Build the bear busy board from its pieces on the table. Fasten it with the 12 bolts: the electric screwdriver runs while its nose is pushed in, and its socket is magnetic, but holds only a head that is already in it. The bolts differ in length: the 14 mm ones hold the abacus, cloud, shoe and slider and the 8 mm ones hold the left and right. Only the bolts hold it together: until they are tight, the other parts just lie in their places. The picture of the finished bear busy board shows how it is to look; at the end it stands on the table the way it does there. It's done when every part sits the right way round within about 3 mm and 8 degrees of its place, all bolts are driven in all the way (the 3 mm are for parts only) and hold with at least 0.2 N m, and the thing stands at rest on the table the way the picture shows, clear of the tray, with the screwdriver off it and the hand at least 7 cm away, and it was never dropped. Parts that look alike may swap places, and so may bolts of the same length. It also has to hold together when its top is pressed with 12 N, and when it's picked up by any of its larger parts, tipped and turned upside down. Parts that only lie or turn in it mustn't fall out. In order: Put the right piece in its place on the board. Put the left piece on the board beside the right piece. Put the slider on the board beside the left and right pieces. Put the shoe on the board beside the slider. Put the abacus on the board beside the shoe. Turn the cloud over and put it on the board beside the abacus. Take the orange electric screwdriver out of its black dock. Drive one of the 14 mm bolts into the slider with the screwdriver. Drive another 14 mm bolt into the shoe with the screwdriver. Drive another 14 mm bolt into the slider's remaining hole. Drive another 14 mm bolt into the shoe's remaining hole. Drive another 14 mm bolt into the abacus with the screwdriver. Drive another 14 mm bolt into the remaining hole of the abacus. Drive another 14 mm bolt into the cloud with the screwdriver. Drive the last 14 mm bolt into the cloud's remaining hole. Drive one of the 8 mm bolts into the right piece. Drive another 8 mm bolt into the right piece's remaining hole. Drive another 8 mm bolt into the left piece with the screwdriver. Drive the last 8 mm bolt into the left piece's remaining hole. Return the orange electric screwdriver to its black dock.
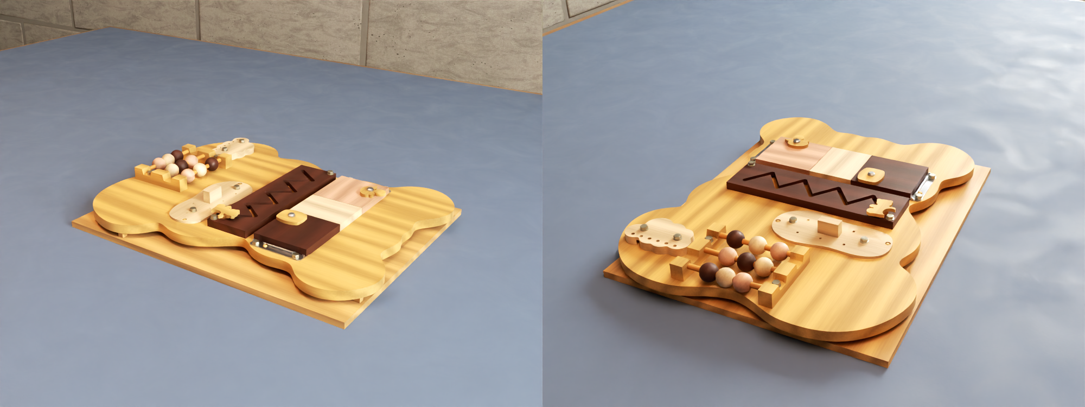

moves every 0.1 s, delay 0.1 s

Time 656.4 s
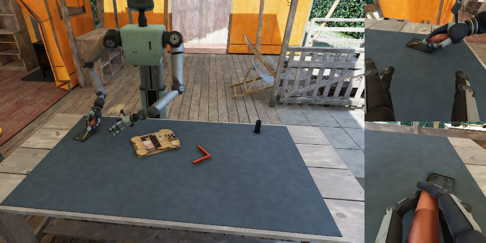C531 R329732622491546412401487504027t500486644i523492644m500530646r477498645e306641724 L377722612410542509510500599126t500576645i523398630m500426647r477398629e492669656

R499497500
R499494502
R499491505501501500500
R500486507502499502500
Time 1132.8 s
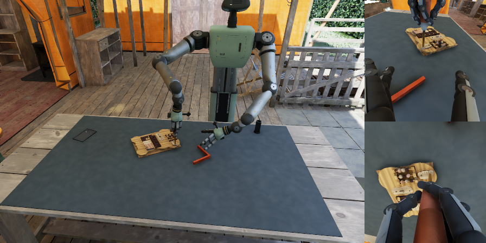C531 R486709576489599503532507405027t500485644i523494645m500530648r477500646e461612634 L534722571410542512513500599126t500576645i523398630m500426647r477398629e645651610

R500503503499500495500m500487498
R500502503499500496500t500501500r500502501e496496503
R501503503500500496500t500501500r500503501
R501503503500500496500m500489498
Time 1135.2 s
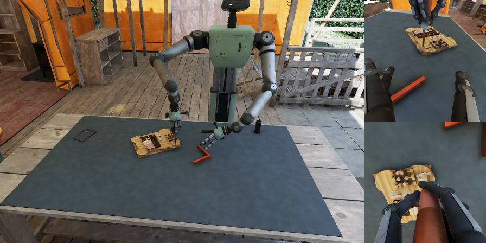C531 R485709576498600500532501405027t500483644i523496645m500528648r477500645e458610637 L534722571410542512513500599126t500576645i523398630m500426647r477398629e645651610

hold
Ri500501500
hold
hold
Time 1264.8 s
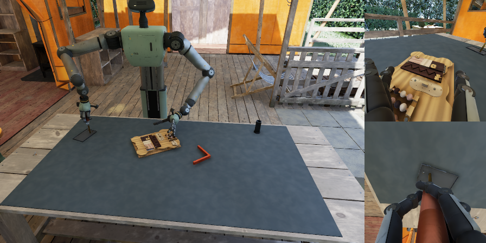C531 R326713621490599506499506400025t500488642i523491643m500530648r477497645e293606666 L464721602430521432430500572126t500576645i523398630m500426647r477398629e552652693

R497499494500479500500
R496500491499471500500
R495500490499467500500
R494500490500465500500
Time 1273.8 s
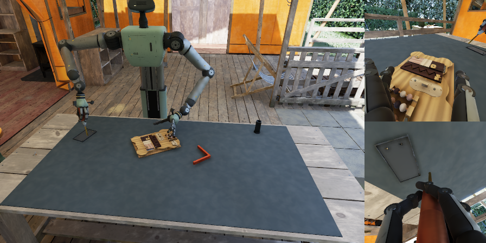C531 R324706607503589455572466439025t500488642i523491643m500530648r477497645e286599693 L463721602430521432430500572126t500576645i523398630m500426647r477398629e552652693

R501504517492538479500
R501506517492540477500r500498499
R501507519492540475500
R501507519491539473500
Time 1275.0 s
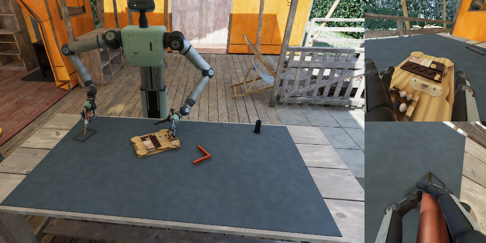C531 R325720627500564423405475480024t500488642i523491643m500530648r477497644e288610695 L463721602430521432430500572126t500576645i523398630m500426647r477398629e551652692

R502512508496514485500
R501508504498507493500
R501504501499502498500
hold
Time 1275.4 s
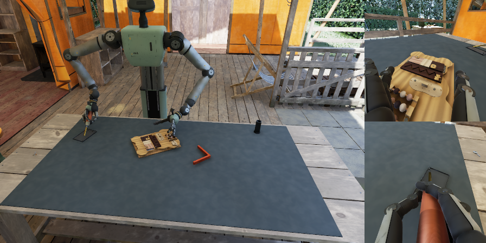C531 R325725629498560420401489494024t500488642i523491643m500530648r477497645e290617693 L463721602430521432430500572126t500576645i523398630m500426647r477398629e552651692

hold
hold
hold
Ri500500499
hold
hold
Ri500501501
hold
hold
hold
hold
hold
Rr500498500
hold
Rr500498499
Rr500497498
hold
hold
Rr500498499
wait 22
R500499500
R500499498498500500500
R501501494497500500500
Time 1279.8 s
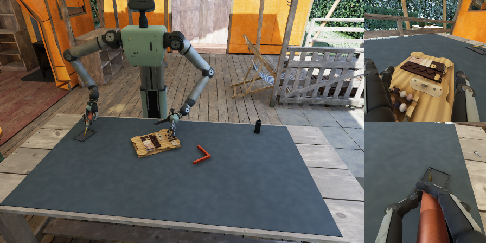C531 R325725629498560420401488493024t500488642i523491642m500530648r477497645e290617693 L463721602430521432430500572126t500576645i523398630m500426647r477398629e552651692

R502503491496500501500
R501504490495500501500
R500505492
R500504495498500500500
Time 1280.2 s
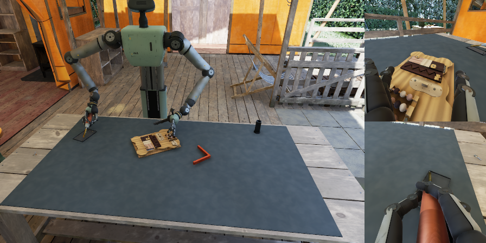C531 R325727624498555417401488494024t500488642i523491642m500530648r477497645e292622690 L463721602430521432430500572126t500576645i523398630m500426647r477398629e552651692

R501504497
R501504498
R502501497
R502499496
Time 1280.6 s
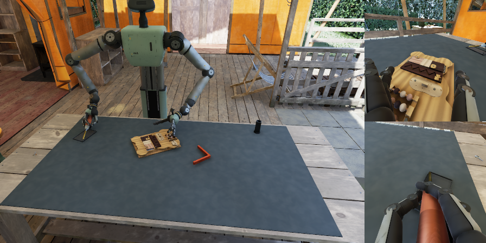C531 R325729622498554416401488494024t500488642i523491642m500530648r477497645e293624689 L463721602430521432430500572126t500576645i523398630m500426647r477398629e552651692

R502498495
R501499496
R501499498i500501501
R501499498
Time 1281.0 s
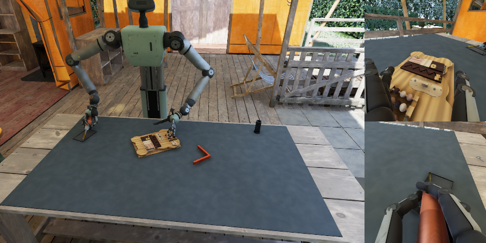C531 R326729621498554416401487494024t500488642i523491642m500530648r477497645e294624688 L463721602430521432430500572126t500576645i523398630m500426647r477398629e552651692

hold
hold
hold
hold
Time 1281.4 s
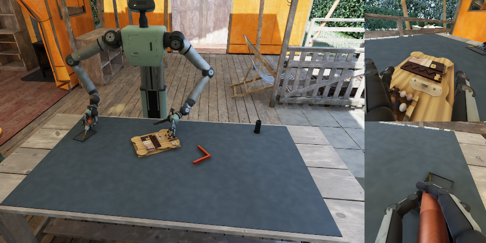C531 R326729621498554416401487494024t500488642i523491643m500530648r477497645e294625688 L463721602430521432430500572126t500576645i523398630m500426647r477398629e551652692

hold
R500499498500500500500r500499500
hold
hold
Rr500498499
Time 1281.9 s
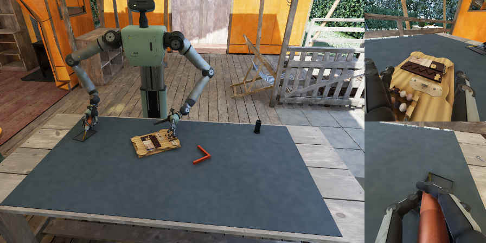C531 R326729621498554416401487494024t500488642i523491643m500530648r477498645e294625688 L463721602430521432430500572126t500576645i523398630m500426647r477398629e551652692

R501498499
hold
R500499499500497505500
R500500499501493512500
R501500499501491516500
R501500500500491516500
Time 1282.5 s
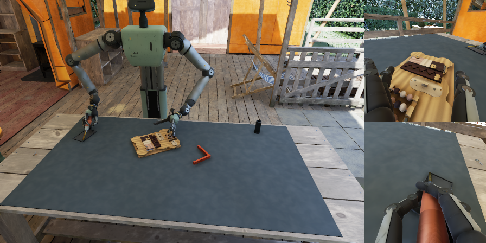C531 R326729621497555416404476488024t500488642i523491643m500530648r477498645e294625688 L463721602430521432430500572126t500576645i523398630m500426647r477398629e551652692

R500500500500491516500
R500500500501491517500
R500500501501491517500
R500500502501491516500
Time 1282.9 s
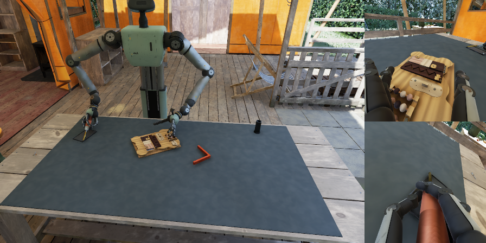C531 R326730620495555416415453475024t500488642i523491643m500530648r477498645e294626687 L463721602430521432430500572126t500576645i523398630m500426647r477398629e552651692

R499500502501491516500
R500500501501491516500
R500501500501491516500
R500501500501491516500
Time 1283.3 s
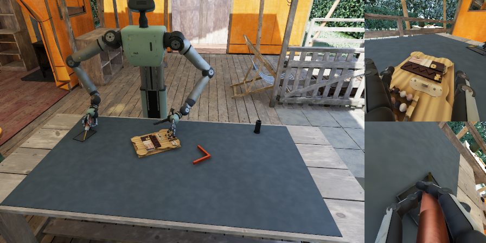C531 R325731621493555417433435463024t500488642i523491643m500530648r477498645e295627687 L463721602430521432430500572126t500576645i523398630m500426647r477398629e552651692

R499500500501491516500
R499500501501491516500
R499500500501491516500
R499500500501492516500
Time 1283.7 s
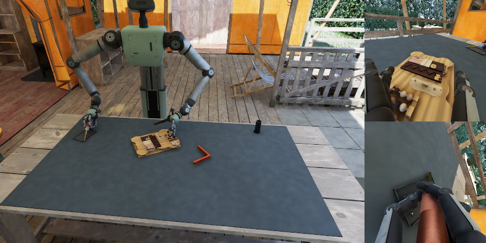C531 R324732620492554416457422454024t500488642i523491643m500530648r477498645e295628686 L463721602430521432430500572126t500576645i523398630m500426647r477398629e552651692

R500500500500497507500
R501499500499504493500
R502499499499508485500
R502498499499509483500
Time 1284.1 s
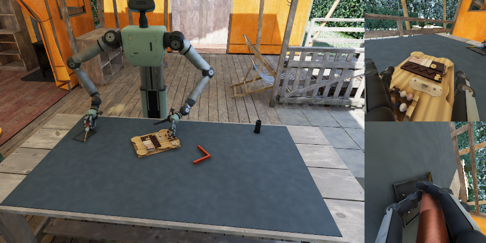C531 R324732620491553416459421454024t500488642i523491643m500530648r477498645e296628686 L463721602430521432430500572126t500576645i523398630m500426647r477398629e552651692

R502498499500509484500
R501498499500509484500
R501498499499509484500
R501498499499509484500
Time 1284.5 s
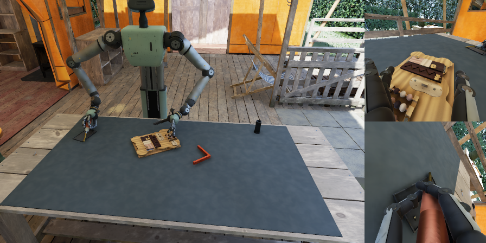C531 R325732619493555417434435462024t500488642i523491643m500530648r477498645e295627687 L463721602430521432430500572126t500576645i523398630m500426647r477398629e552651692

R501498499499509484500
R501498499499509485500
R501498499499509485500
R501498499500509484500
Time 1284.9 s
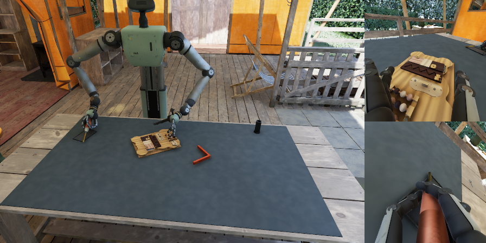C531 R325732618495554416416452474024t500488642i523491643m500530648r477498645e295627688 L463721602430521432430500572126t500576645i523398630m500426647r477398629e552651692

R500499499500509484500
R500499499499509484500
R500498499499509485500
R500498499500510485500
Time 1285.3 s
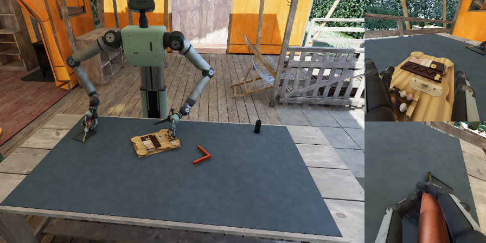C531 R326731617498554416404475487024t500488642i523491643m500530648r477498645e294627689 L464721602430521432430500572126t500576645i523398630m500426647r477398629e552651692

R500499500500507489500
hold
R499499500
hold
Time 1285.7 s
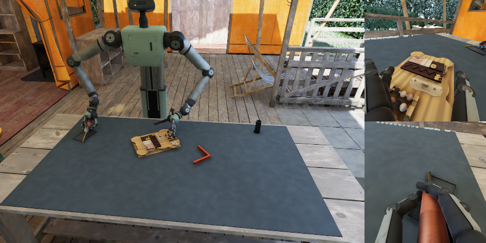C531 R326731616498553415401487494024t500488642i523491643m500530648r477498645e295627690 L464721602430521432430500572126t500576645i523398630m500426647r477398629e552651692

R500499501501501500500
hold
Re506515568
hold
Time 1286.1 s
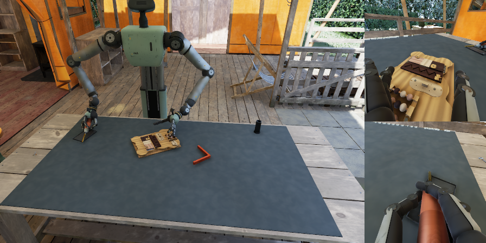C531 R326731616498553415401488494024t500488642i523491643m500530648r477498645e295629693 L463721602430521432430500572126t500576645i523398630m500426647r477398629e552652692

Ri500500499
Rr500497499
R490494502i500501500
R496495501i500502502
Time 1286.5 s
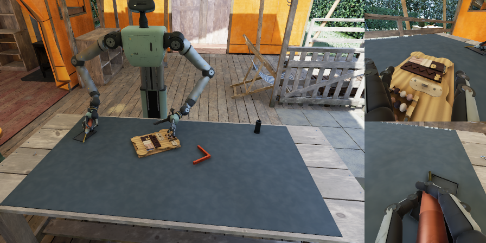C531 R326731617498554416401487494025t500488642i523490642m500530648r477498645e296631707 L464721602430521432430500572126t500576645i523398630m500426647r477398629e552652692

R499496503r500496498
R499494505
R499494507
R500493507501500501500i500501500
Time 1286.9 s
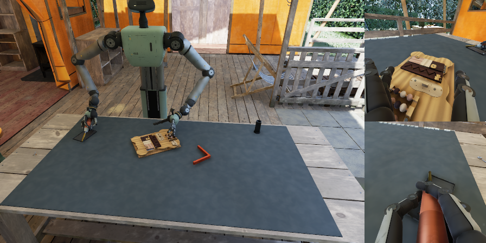C531 R325730618498554416401487494025t500488642i523491643m500530648r477498645e295629708 L463721602430521432430500572126t500576645i523398630m500426647r477398629e552652692

R500492507i500500499r500497499
R500491507
R500488508500500501500i500501501
R500484508502498504500r500497498
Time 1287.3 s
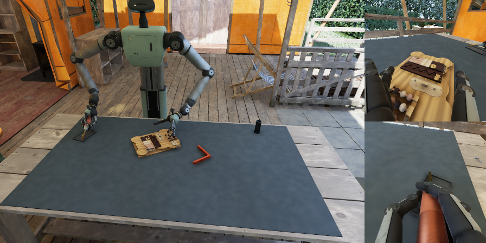C531 R325727621498555416401487494025t500488642i523490642m500530648r477498645e293625708 L463721602430521432430500572126t500576645i523398630m500426647r477398629e552652692

R499481502505493510500
R499481495509488517500
R499482489512482523500
R498484486515478527500
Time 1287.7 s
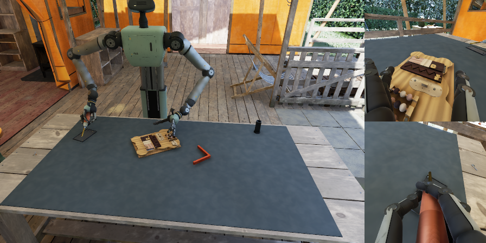C531 R324720620497563422407469479025t500488642i523491643m500530648r477498645e289613705 L463721602430521432430500572126t500576645i523398630m500426647r477398629e552652692

R497483484517474529500r500498499
R497483484517470528500
R496482483518468527500
R495482483519467525500
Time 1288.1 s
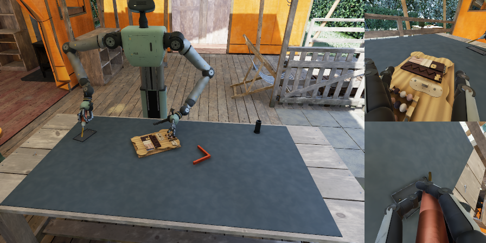C531 R322714613496579439445447436025t500488642i523491643m500530648r477498645e287604700 L463721602430521432430500572126t500576645i523398630m500426647r477398629e552652692

R495483484518467521500
R495484484517467519500
R496485484517467516500
R497485483518466514500
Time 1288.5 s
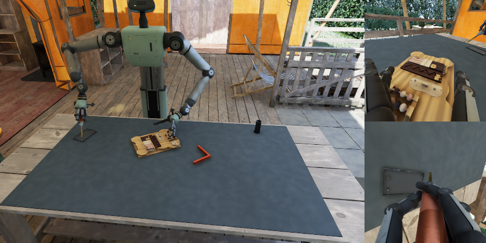C531 R320707606494591459502459409025t500488642i523491643m500530648r477497645e288609693 L463721602430521432430500572126t500576645i523398630m500426647r477398629e552652692

R497485483519463513500e512524459
R497485483518463510500
R499486485515469507500
R500490490512476504500
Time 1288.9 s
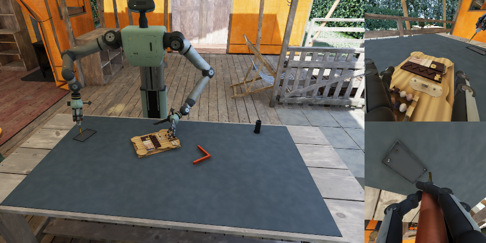C531 R317701599494598481556488418025t500488642i523491643m500530648r477497645e293617676 L463721602430521432430500572126t500576645i523398630m500426647r477398629e552652693

R500491492511480503500e510496467
R500492492509482503500e507485468
R501492492507485502500e505481474
R501495497505491501500
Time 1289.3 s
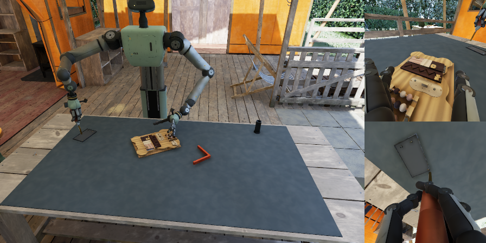C531 R317699595493600494578502438025t500488642i523491643m500530648r477497645e296613664 L463721602430521432430500572126t500576645i523398630m500426647r477398629e552652693

R500496499502497500500
hold
R501498501
Rr500499500
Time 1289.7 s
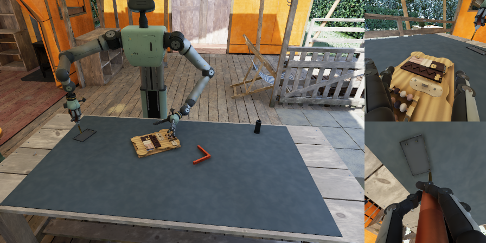C531 R317698595493600497581504442025t500488642i523491643m500530648r477497645e296612663 L463721602430521432430500572126t500576645i523398630m500426647r477398629e552651693

Ri500500499
hold
Rr500498499
Ri500501501
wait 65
Re499496498
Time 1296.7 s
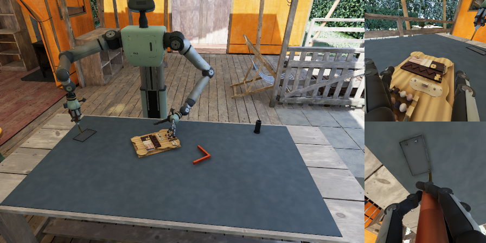C531 R317698595493600497581504442025t500488642i523491643m500530648r477498645e296612663 L463721602430521432430500572126t500576645i523398630m500426647r477398629e552651693

R500500501499500501500
R500504501e500497498
R500509500499500502500e501496497
R500512499498500503500e502497496
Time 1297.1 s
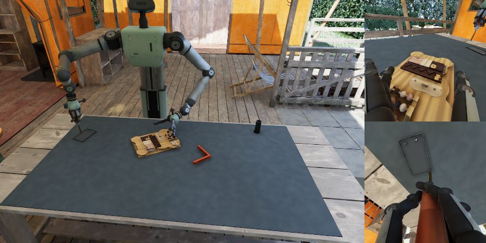C531 R317700594492600496581504442025t500488642i523491643m500530648r477498645e296610662 L463721602430521432430500572126t500576645i523398630m500426647r477398629e552652693

R500514499497500503500
R500513499497500503500
R501508501e501501497
R502503501499500501500
